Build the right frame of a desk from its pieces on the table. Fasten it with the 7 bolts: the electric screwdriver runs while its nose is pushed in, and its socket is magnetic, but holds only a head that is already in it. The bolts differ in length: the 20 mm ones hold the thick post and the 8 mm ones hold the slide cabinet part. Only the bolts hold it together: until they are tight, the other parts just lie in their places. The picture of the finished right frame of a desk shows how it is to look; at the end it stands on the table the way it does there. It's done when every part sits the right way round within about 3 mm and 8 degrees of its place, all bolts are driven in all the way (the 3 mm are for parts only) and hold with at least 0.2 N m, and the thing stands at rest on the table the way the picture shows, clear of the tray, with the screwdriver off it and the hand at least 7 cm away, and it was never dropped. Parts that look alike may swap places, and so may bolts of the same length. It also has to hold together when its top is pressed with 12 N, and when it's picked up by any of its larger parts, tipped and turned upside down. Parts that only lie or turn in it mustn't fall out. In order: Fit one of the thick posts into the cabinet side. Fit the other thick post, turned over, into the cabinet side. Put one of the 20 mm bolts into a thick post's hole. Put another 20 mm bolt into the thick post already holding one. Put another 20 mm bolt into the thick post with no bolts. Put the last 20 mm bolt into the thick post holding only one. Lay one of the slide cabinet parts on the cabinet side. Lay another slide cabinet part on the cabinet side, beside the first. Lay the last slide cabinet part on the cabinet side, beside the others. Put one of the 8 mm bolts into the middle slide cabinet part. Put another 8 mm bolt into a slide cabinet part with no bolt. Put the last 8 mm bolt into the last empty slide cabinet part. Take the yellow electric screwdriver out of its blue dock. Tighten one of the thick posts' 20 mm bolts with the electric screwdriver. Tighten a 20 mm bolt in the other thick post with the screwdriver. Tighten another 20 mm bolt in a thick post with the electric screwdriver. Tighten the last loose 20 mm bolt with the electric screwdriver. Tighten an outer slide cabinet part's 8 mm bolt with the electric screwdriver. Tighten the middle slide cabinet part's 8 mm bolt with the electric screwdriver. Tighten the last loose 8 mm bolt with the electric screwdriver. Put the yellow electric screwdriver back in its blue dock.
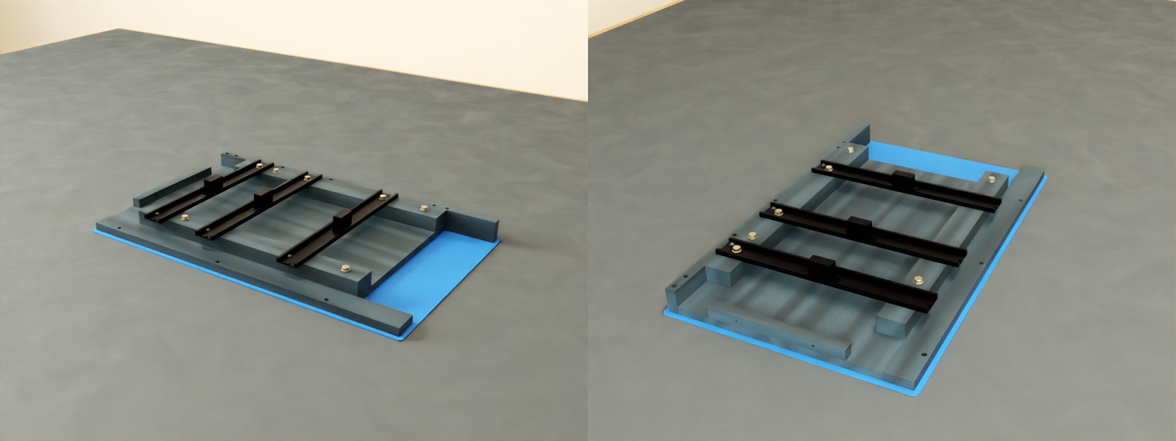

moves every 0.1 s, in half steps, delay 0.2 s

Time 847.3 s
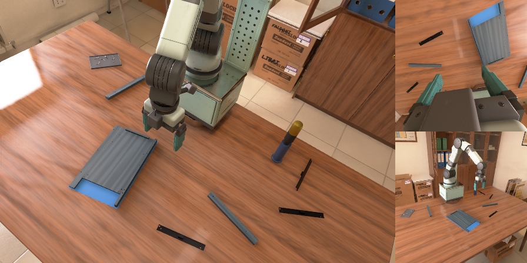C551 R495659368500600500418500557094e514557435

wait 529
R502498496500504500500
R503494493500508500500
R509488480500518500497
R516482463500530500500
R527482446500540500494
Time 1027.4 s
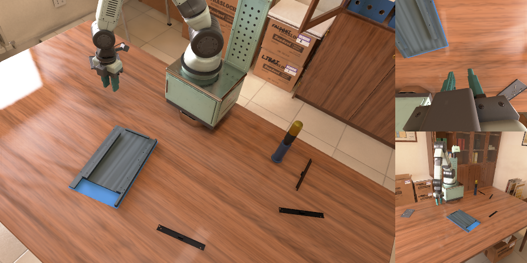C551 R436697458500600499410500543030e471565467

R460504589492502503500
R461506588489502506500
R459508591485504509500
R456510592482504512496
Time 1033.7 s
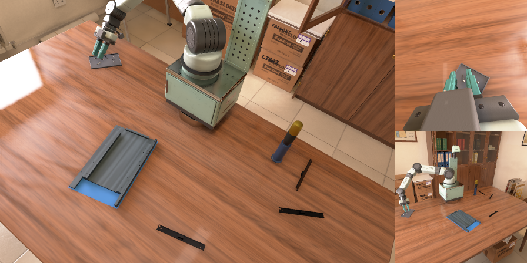C551 R403723531464572440414500551024e484628553

R500514500
R499516502
R499518502
R500518500
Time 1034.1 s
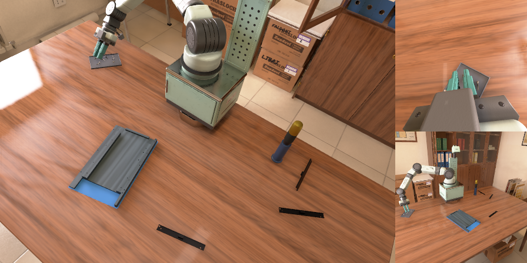C551 R403725531464572440414500551014e484630553

R500520500
R500518500
R500516500
R500512500
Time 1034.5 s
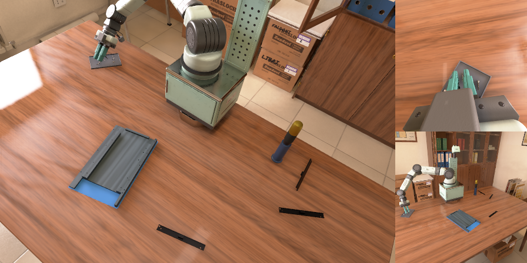C551 R403729531464572440414500551014e483633553

R500508500
R500504500
hold
hold
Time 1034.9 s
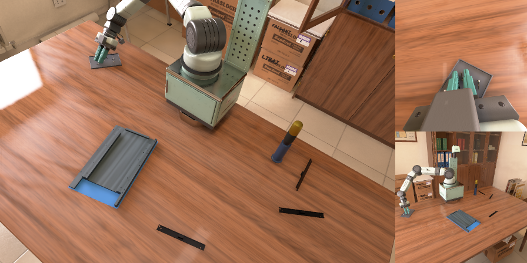C551 R403732531464572440414500551014e483634553

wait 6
R500502500
hold
R500504500
R500504500
R500504500
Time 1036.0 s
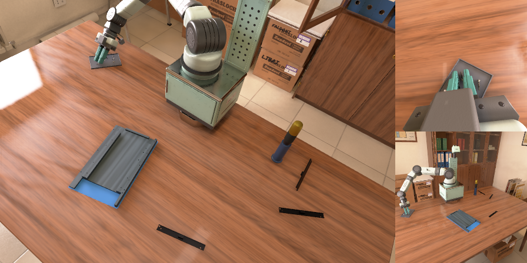C551 R403732531464572440414500551014e483635553

R500504500
R500504500500502500494
hold
hold
R500504500500500500497
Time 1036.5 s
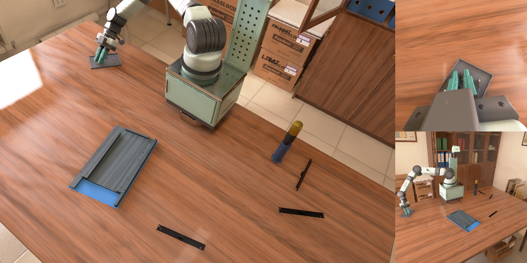C551 R403732531464572441415500552007e483635553

hold
hold
R501504498500500500497
hold
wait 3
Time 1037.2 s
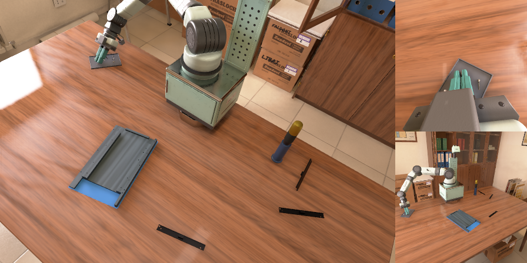C551 R403732532464572440415500552006e483635553

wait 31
R501500498503500499500
R499492497503500497500
R501478492509504495500
R503466482515512491500
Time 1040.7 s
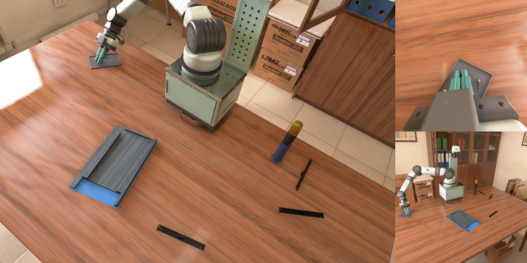C551 R403732531464572441415500552006e483634553

R509458465522520483500
R516454446526526479500
R523460431528528475500
R526466420528530475500
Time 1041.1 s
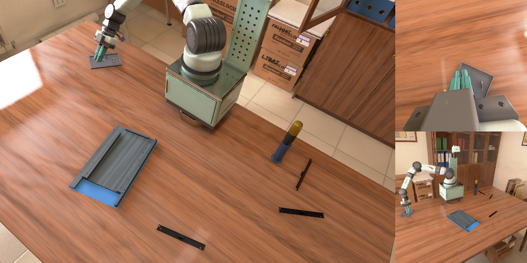C551 R404725526465582454420500561006e479613546

R525472411524530475500
R528478410520530478500
R528482408518530479500
R529486410516528478500
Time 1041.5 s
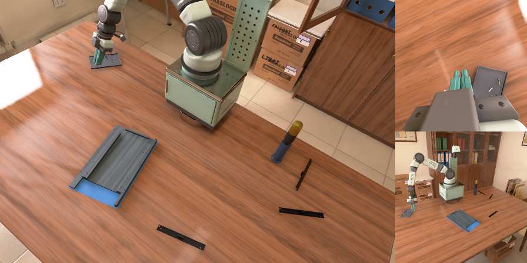C551 R410718508473594477436500577006e464590520

R527488405514528478500
R527490407511526479500
R528492403509526478500
R528494403510528476500
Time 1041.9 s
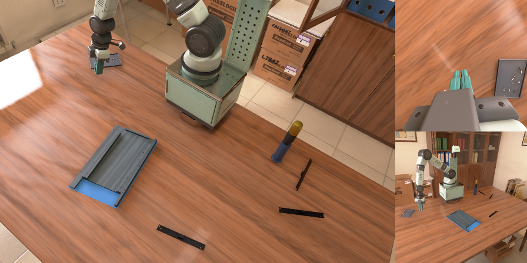C551 R416715489484598492453500589006e455581488

R531496402508528475500
R529496401508528477500
R529498401506528476500
R529500401504526476500
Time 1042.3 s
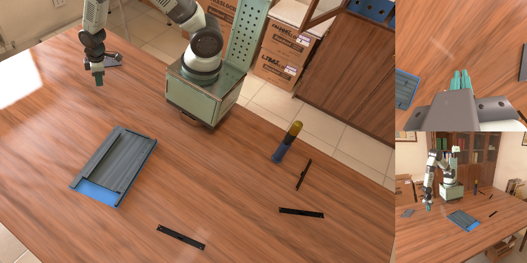C551 R422714469500600500472500596006e455581457

R528504403502528475500
R528506403503528473500
R529508406501530472500
R529510406499530471500
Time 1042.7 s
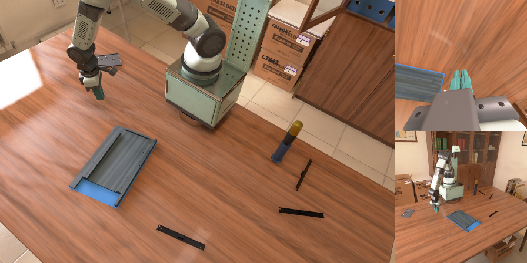C551 R428714449518598501493500600006e457586439

R528512410496530468500
R526516413495530465500
R522524422492532462500
R518528438492528464500
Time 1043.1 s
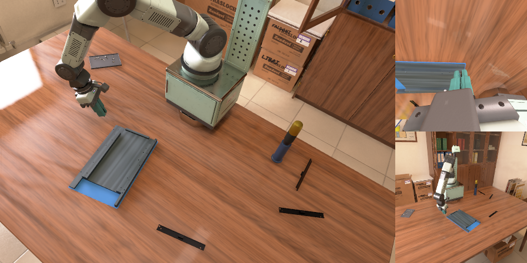C551 R433716429539592494515500599006e454595431

R512530457491522470500
R507530475492516479500
R503524488494510489500
R499516497
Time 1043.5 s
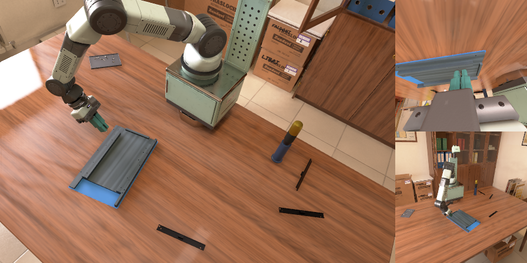C551 R437722417557580481532499595006e447608432

R500506500498502499500
R499502502498500499500
hold
hold
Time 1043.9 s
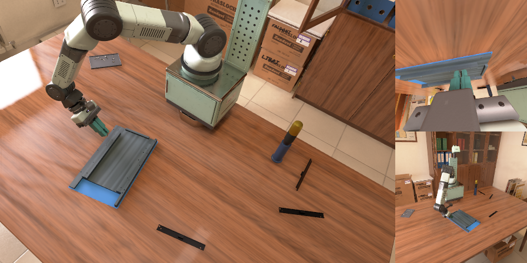C551 R437725416560577477536500593006e445610433

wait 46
R501500498
R505502498
R510504496e505500489
R513504495
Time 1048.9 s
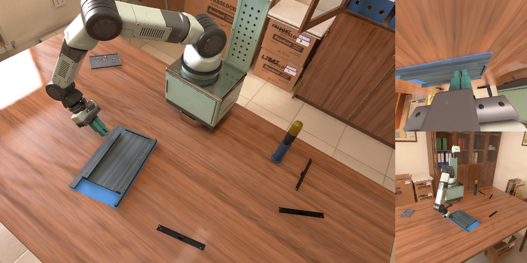C551 R437725416560577477535500594006e446610433

R516504494
R516504494
R513504495
R506504496
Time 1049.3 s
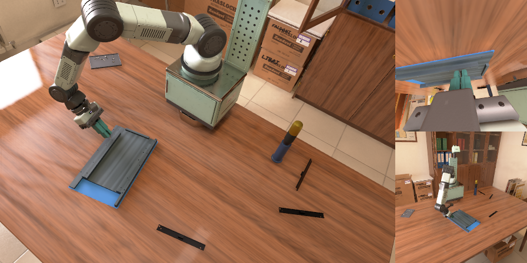C551 R440726415560577477535500594006e447610431

R503504499
hold
hold
hold
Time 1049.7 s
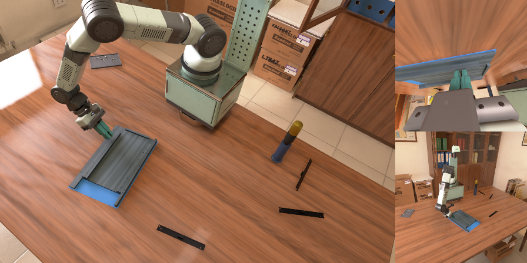C551 R441726415560577477535500594006e447610431

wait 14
R500502500
R500504500
R500504500
hold
R500502500
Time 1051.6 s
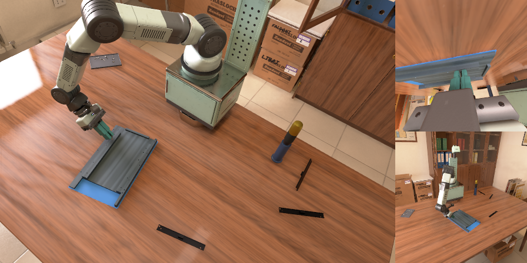C551 R441727415560577477535500594006e446611431

R500504500
R500504500
R500504500
hold
R498502499
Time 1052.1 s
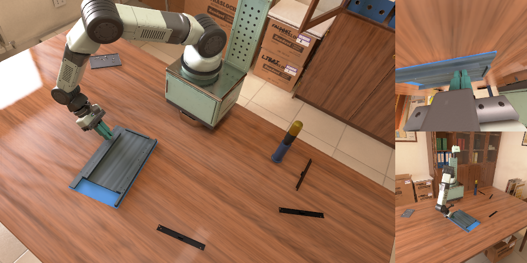C551 R441728415560577477535500594006e446611431

R498504499
hold
hold
R500500500
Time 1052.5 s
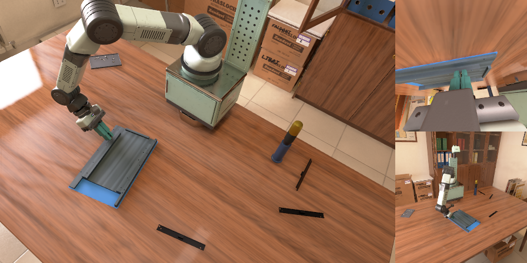C551 R441728415560577477535500594006e446612431

hold
hold
Re491496520
hold
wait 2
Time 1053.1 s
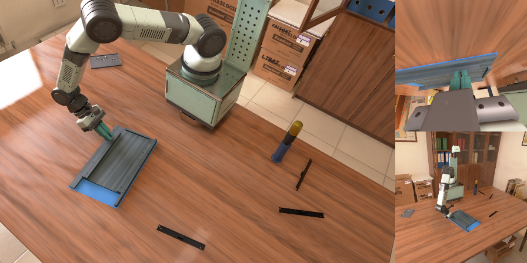C551 R441728415560577477535500594006e445612434

R500500500500500500505
hold
hold
hold
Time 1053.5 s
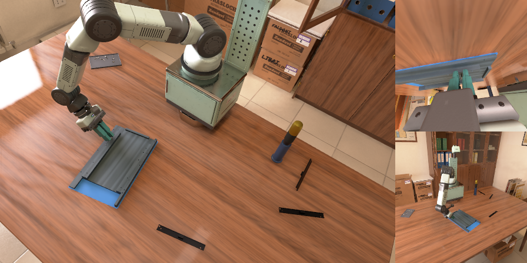C551 R441728415560577477535500594011e445612433

hold
hold
hold
hold
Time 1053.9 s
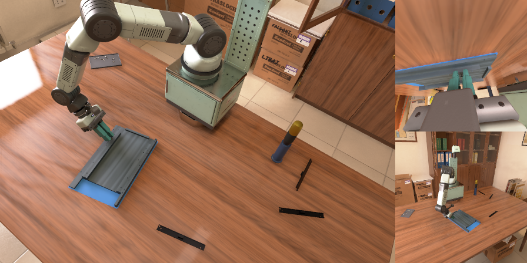C551 R441728415560577477535500594011e445612433

R500498500500500500504
R502496501
R502492501500500500503
R500488500
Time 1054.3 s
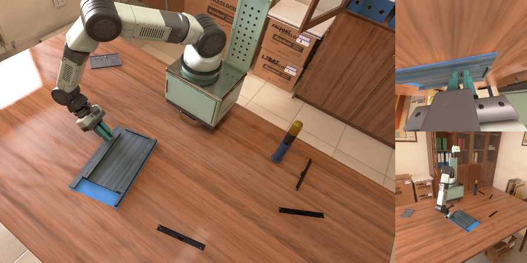C551 R441728415560577477535500594015e445611434

R500484500
R500486500
R500488500
hold
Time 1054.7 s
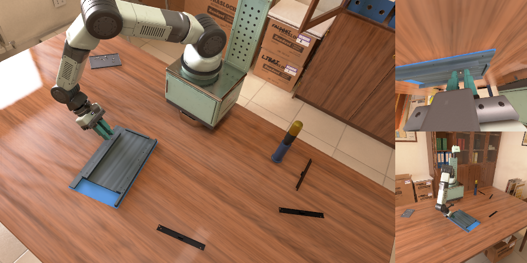C551 R441725415560577477535500594016e446609434

R500498500500500500505
hold
hold
hold
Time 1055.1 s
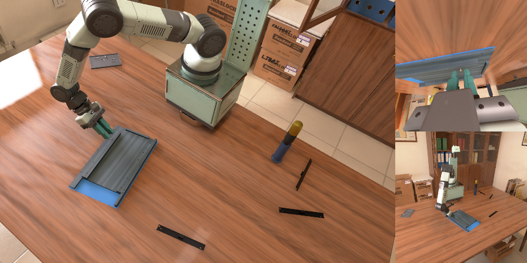C551 R441724415560577477535500594017e446608434

R500500500500500500497
hold
hold
hold
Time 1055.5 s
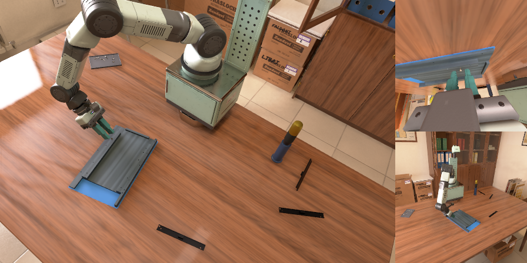C551 R441724415560577477535500594018e446608434

hold
hold
hold
hold
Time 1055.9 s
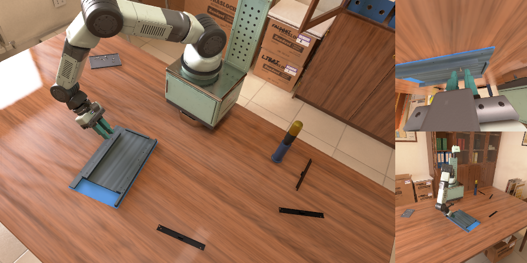C551 R441724415560577477535500594018e446608434

hold
hold
hold
hold
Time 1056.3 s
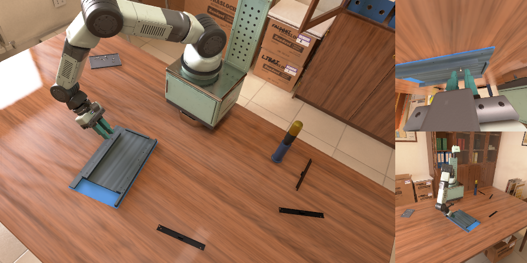C551 R441724415560577477535500594018e446608434

hold
hold
hold
hold
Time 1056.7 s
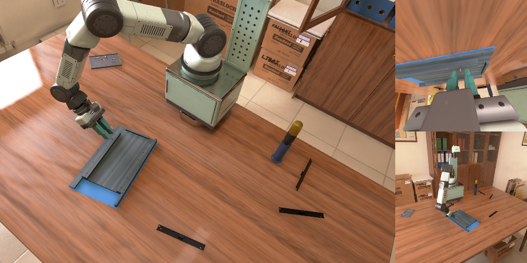C551 R441724415560577477535500594018e446608434

hold
hold
hold
hold
